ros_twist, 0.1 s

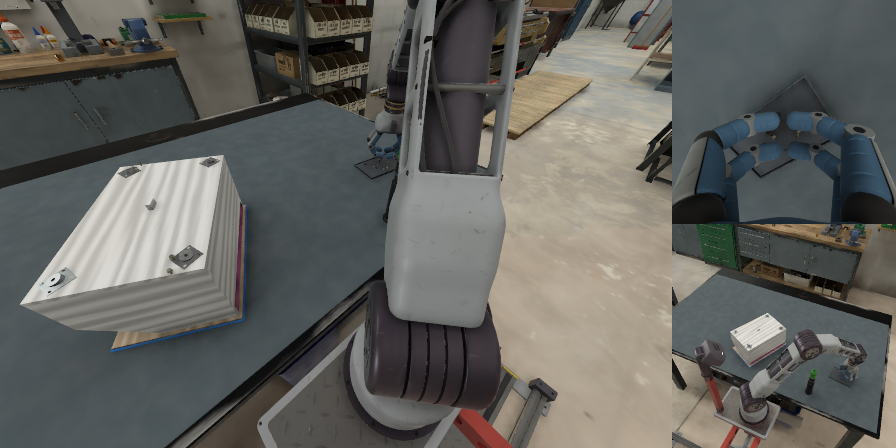R 747 -442 29, 8 0 -100, -67 -74 -6, 6, tips 18 -12 131, 18 11 130, -18 11 130, -18 -11 130. Base. Camera 311 138 425, 53 -45 -72, -65 -76 0

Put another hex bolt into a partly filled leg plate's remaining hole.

twist: {linear: {x: -0.007, y: -0.040, z: -0.037}, angular: {x: -0.02, y: 0.13, z: -0.16}}
gripper: {position: 0.007}
thumb: {thumb_x: 0.000, thumb_y: 0.000, thumb_z: 0.000}
index: {index_x: 0.000, index_y: 0.000, index_z: 0.000}
middle: {middle_x: 0.000, middle_y: 0.000, middle_z: 0.000}
ring: {ring_x: 0.000, ring_y: 0.000, ring_z: 0.000}
cmd_vel: {linear: {x: 0.000, y: 0.000}, angular: {z: 0.00}}
